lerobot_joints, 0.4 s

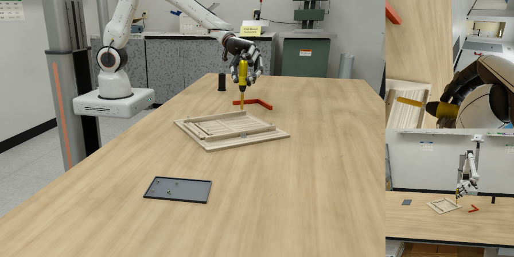R joints -11 17 109 -97 57 34, 681 -101 915, 0 -80 -59, 100 -1 1, 24, tips 21 42 176, 34 89 178, 9 87 178, -14 61 80, -31 59 73. Torso joints 380. Base. Camera 857 -1341 1167, -28 90 -34, 96 29 -1
{"j1.pos": -10.8, "j2.pos": 16.9, "j3.pos": 109.0, "j4.pos": -97.2, "j5.pos": 57.2, "j6.pos": 33.9, "grip.pos": 18, "thumb_x.pos": 20.8, "thumb_y.pos": 42.1, "thumb_z.pos": 176.5, "index_x.pos": 33.8, "index_y.pos": 88.9, "index_z.pos": 177.7, "middle_x.pos": 8.6, "middle_y.pos": 86.7, "middle_z.pos": 177.9, "ring_x.pos": -14.4, "ring_y.pos": 61.1, "ring_z.pos": 79.7, "little_x.pos": -31.2, "little_y.pos": 59.2, "little_z.pos": 72.5, "t1.pos": 380.0, "forward.pos": 0.0, "left.pos": 0.0, "turn_left.pos": 0.0}

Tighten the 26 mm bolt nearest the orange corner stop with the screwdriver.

{"j1.pos": -10.8, "j2.pos": 17.3, "j3.pos": 109.2, "j4.pos": -97.2, "j5.pos": 57.1, "j6.pos": 34.2, "grip.pos": 7, "thumb_x.pos": 25.6, "thumb_y.pos": 77.2, "thumb_z.pos": 163.4, "index_x.pos": 31.5, "index_y.pos": 72.9, "index_z.pos": 172.6, "middle_x.pos": 7.8, "middle_y.pos": 69.3, "middle_z.pos": 170.6, "ring_x.pos": -14.6, "ring_y.pos": 61.4, "ring_z.pos": 79.4, "little_x.pos": -30.2, "little_y.pos": 58.9, "little_z.pos": 73.2, "t1.pos": 379.8, "forward.pos": -0.1, "left.pos": 0.1, "turn_left.pos": 0.0}
